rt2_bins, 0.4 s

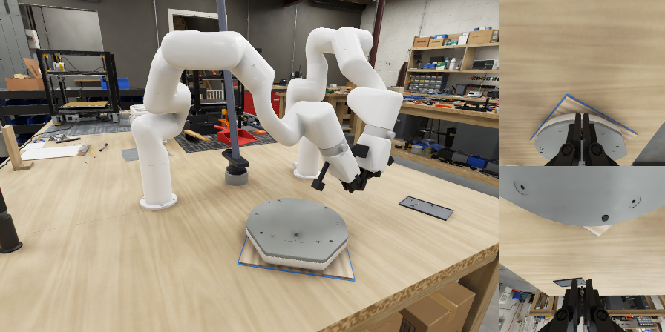R 436 187 131, -1 55 -83, -100 0 1, 11. L 436 237 126, 0 -22 -98, 100 0 0, 2. Camera 979 -419 456, -84 41 -34, 43 90 2

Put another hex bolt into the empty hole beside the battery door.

0 127 132 122 128 128 128 223 128 128 128 128 128 128 255
